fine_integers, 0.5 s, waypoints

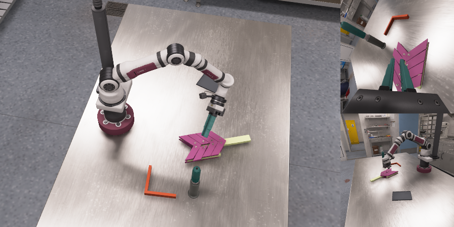R 425 -56 93, -21 -76 -62, -43 64 -63, 14. Camera 445 -1022 1514, -11 59 -80, 98 19 1
42462,-5597,9319,4503,-24896,11040,1417

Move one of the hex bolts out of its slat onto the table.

42618,-6382,10119,-2482,-28041,10614,1417
